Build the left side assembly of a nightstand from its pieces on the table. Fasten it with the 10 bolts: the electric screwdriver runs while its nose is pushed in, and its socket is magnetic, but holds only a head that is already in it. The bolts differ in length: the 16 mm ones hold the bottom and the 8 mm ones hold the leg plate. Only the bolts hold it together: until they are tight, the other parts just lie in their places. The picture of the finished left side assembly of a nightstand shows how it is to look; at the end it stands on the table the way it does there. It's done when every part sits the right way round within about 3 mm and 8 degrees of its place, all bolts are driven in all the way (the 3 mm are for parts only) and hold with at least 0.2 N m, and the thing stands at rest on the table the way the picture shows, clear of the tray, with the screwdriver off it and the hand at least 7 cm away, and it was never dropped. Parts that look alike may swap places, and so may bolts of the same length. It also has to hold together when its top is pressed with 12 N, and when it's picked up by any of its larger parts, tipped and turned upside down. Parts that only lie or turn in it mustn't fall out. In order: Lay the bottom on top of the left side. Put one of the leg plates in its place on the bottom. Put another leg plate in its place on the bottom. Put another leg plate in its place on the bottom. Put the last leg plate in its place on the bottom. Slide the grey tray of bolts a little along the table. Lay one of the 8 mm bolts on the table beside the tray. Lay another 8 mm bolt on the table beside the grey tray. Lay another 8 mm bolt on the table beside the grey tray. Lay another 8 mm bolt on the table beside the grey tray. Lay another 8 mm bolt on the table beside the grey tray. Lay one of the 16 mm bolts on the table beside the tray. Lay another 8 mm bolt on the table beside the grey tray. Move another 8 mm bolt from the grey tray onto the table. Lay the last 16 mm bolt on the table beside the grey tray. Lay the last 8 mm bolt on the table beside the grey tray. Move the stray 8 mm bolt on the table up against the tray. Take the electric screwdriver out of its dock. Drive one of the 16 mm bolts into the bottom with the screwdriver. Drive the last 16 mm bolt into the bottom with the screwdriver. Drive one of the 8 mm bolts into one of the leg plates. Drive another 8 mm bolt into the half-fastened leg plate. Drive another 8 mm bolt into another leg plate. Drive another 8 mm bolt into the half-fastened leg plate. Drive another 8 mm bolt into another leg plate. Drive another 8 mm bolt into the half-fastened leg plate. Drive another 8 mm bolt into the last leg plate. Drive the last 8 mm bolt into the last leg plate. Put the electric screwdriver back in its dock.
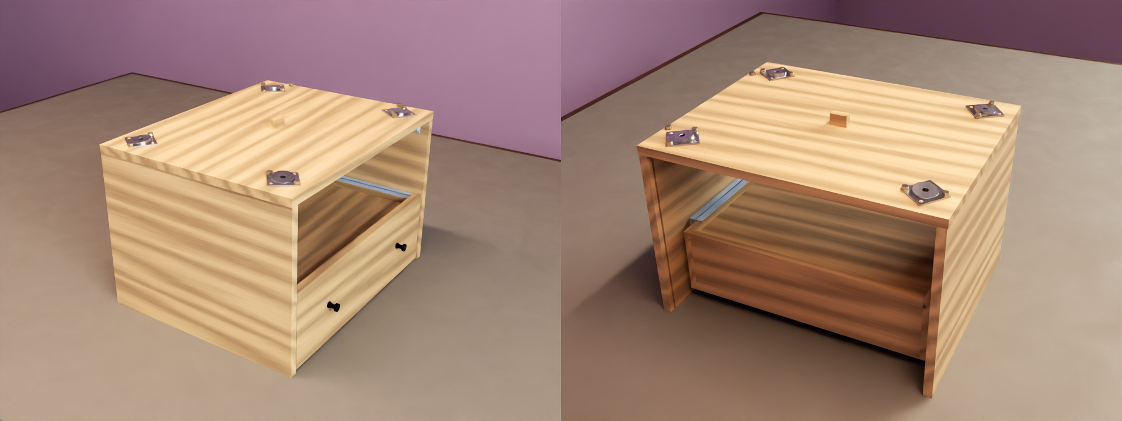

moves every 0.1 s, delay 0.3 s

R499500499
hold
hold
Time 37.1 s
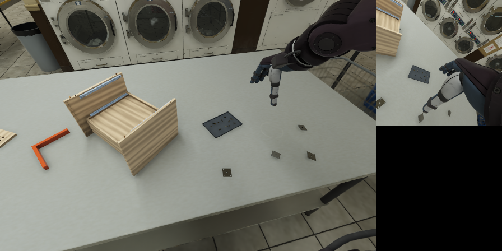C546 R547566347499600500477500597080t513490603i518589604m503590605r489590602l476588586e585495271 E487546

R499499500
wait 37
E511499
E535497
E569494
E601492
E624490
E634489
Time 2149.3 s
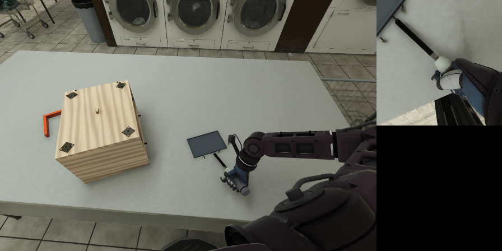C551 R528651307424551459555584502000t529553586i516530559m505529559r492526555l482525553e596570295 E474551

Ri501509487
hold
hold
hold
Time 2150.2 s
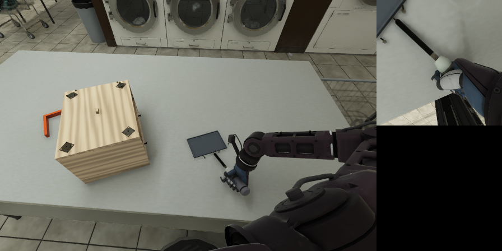C551 R528651307424551459555583502000t529553586i516530559m505529559r493526555l482525553e596570295 E474551

R501503502503495490500i502509488
R501503501504495489500r499510490
R501503501504496489500
R501503501503496489500
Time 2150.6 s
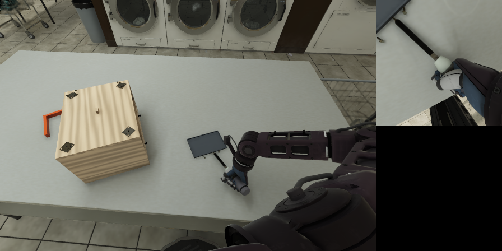C551 R529653308434562458565575510000t529553586i516530559m505529559r493526555l482525553e594572296 E474551

R501501500501497492500
R500500500500498496500r498510490
Ri501509487
R499499500
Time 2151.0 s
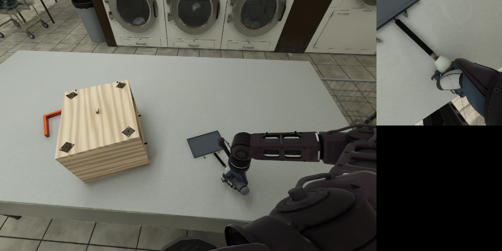C551 R530654308446573459574565518000t530553586i517530559m505529559r493526555l482525553e592575297 E474551

R499498500
R499497500
R500498499
R500499498
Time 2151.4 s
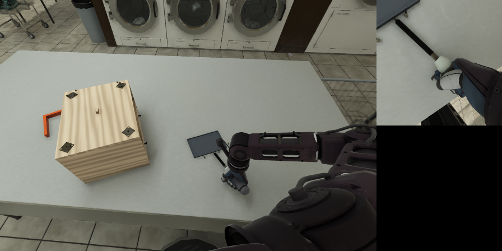C551 R530654308448574458575563519000t530553586i517530559m505529559r492525555l482525553e591576297 E474551

R501499495
R502498493
R502498494500500500500
hold
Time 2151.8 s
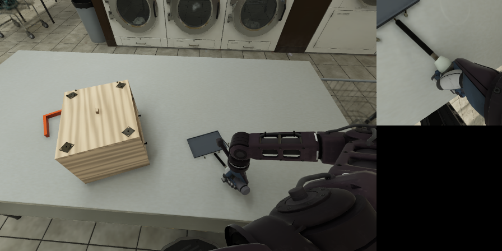C551 R531654307448574458575563518000t530553586i517530559m505529559r492525555l482525553e592576297 E474551

hold
hold
Rr499510491
hold
Ri500509487
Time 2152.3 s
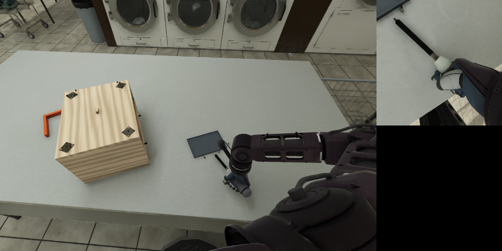C551 R531653305448574458575564518000t530553586i517530559m505529559r492525555l482525553e593575297 E474551

hold
R499499500
Ri501509487
Rr499510490
hold
Rl499508487
hold
Rm499509491
hold
Rl500509487
hold
hold
Rm500509491
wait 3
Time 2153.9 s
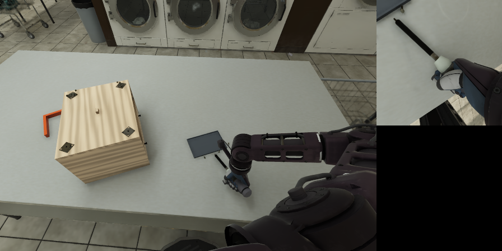C551 R531653305448574458575564518000t529553586i516530559m504529559r493526555l482525553e592575297 E474551

Rl500509486
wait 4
Ri502509487m500509491
hold
Rr498510490l501509486
hold
hold
hold
Ri501509486l500509486
Rr499510490
hold
hold
hold
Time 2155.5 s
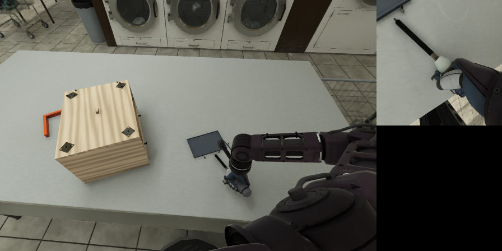C551 R531653305448574458575564518000t530553586i517530559m505529559r492526555l482525553e592575297 E474551

hold
hold
hold
hold
Rl499509487
hold
hold
Ri501509487
hold
hold
hold
hold
hold
hold
hold
hold
Ri500509486
Rl500509486
hold
hold
hold
hold
Ri501509487
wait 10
Ri502509487
hold
hold
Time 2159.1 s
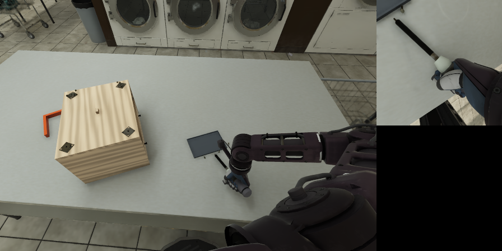C551 R531653305448574458575564518000t529553586i516530559m505529559r492525555l482525553e592575297 E474551

hold
hold
Rr499510490
Ri501509487
Rl501509486
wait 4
Rr499510491
Rl500509486
R501495497
R502489494
R503481491l500509487
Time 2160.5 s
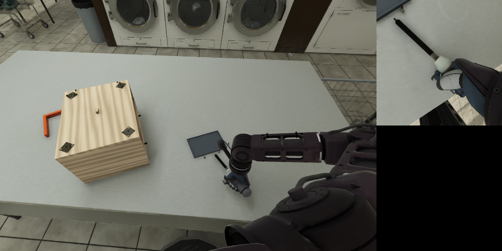C551 R531653305448574458575564518000t530553586i517530559m505529559r493526555l482525553e592575297 E474551

R503476489
R495474494502498503500
R484474502504495507500i500509487
R472475510505493511500l499508487
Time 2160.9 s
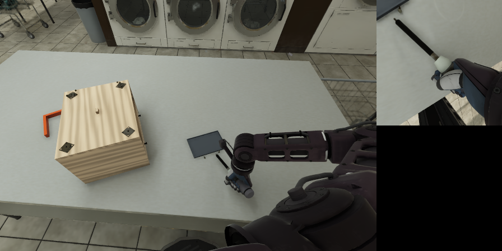C551 R532649303448574458575564518000t530553586i517530559m505529559r493526555l482525553e594571296 E474551

R463477514506492514500r499510490
R458478517507491516500
R458478518508490516500
R461477518510488516500i501509487
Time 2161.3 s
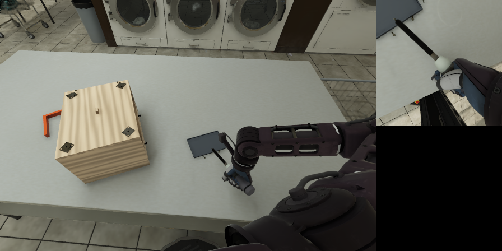C551 R527638304443571458568569525000t529553586i516530559m505529559r493526555l482525553e595566297 E474551

R464477516513486517500
R466477513516484518500
R466477512517482519500
R466477512518482518500
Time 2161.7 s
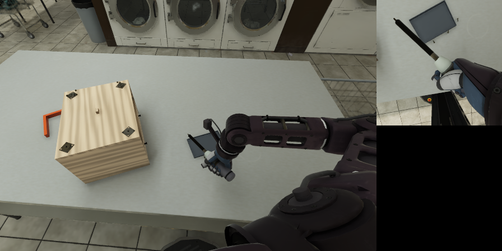C551 R509629311435562456545578543000t529553586i516530559m505529559r493526555l482525553e591571300 E474551

R466477513518482518500m500510492
R466476513518482519500l501509486
R467476512518482518500
R468477512518482518500
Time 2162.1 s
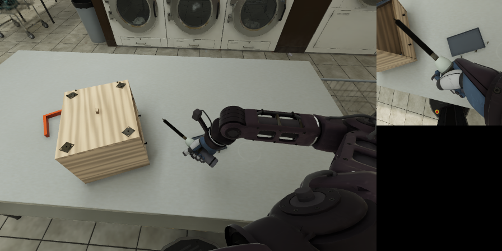C551 R495619316431554452511573568000t529553586i516530559m505529559r493526555l481525553e588574302 E474551

R467478512518482518500
R470479512519484516500m500509491r498510490e484508510
R473479512521486513500
R477479510525489507500i502509487
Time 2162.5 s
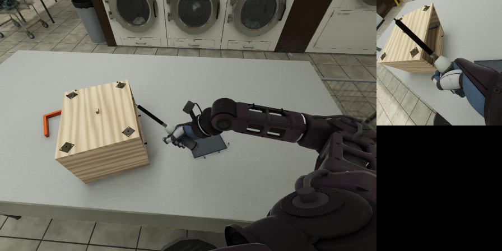C551 R481609321431549446473551582000t529553586i516530559m505529559r493526555l482525553e583579305 E474551

R480480508529493501500
R483481507531497498500
R485482507531498498500
R486482507531497498500i501509487
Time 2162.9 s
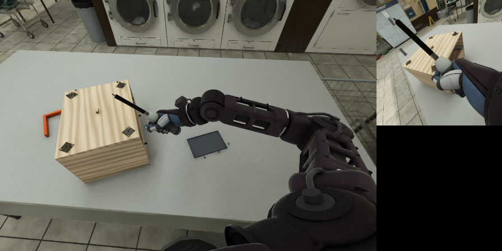C551 R470600326434553447448519583000t529553586i517530559m505529559r492525555l482525553e575582310 E474551

R487482507531497498500l500509487
R486482507531497498500
R486483507531497498500
R485483506531497498500r499510490
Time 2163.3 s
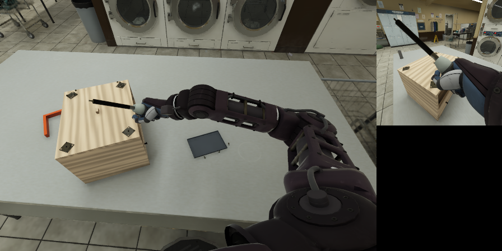C551 R463593330438573473444482581000t530553586i517530559m505529559r492525555l482525553e569583314 E474551

R485484505531497498500
R484485504531497497500
R484486503530497497500
R483486502529496494500
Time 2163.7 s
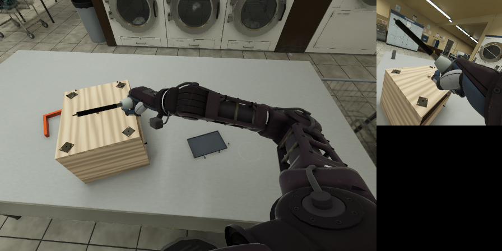C551 R458587334441580505439451562000t530553586i517530559m505529559r492525555l482525553e563584316 E474551

R483485501528494489500m499509491l499508487
R483485500527494486500e483478516
R482485500527494486500
R481486499526494486500r500510491
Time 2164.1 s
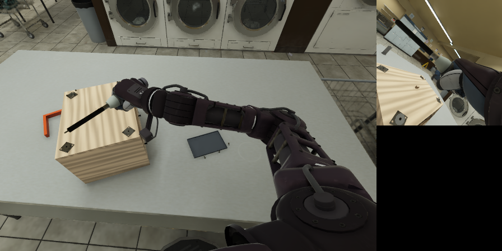C551 R451581337444574537433433533000t530553586i517530559m505529559r492525555l482525553e556585319 E474551

R481486498526494485500
R482486497526494485500
R482487498526494486500i500509487
R482488498526493486500l500509487
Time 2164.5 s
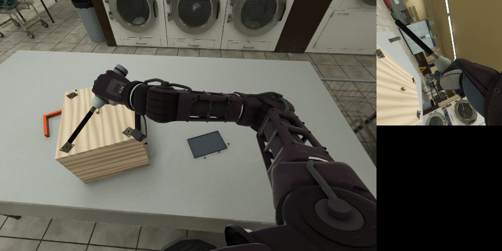C551 R444576339454565561419442501000t530553586i517530559m504529559r492525555l481525553e548577325 E474551

R482488498526493486500
R482488499526494486500i501509487r499510490
R483487500526494486500e483473506
R483487500526494486500m500509491l500509486
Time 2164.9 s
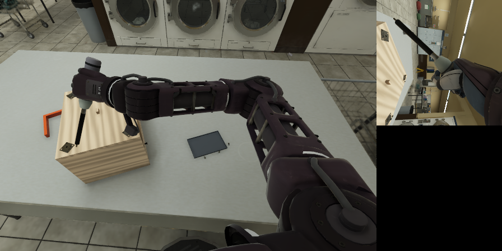C551 R437570340460546579410466474000t530553586i516530559m504529559r493526555l481525553e539568329 E474551

R483487500526494486500
R487490499519496489500r498510491
R494495498508498495500
hold
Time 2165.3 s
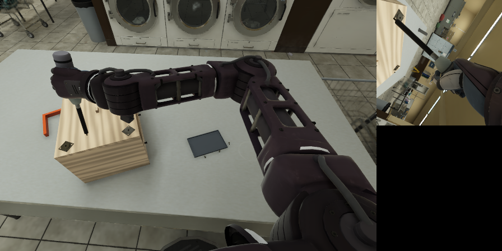C551 R430563341459521589409498459000t529553586i516530559m504529559r493526555l482525553e532557331 E474551

hold
hold
Rl501509486
hold
